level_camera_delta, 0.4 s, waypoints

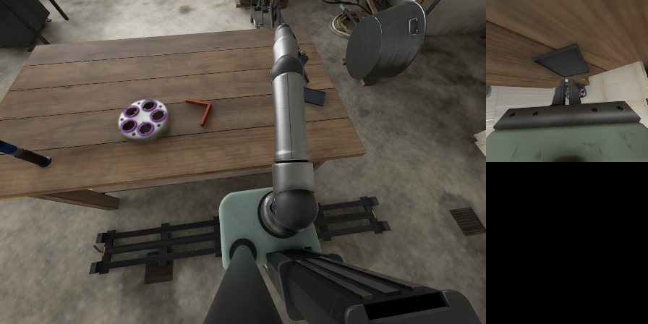R 306 566 679, 59 65 -49, 64 0 77, 6. Base. Camera 631, 0 91 40, 100 0 0

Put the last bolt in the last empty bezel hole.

R501455499526500532494 B500500500
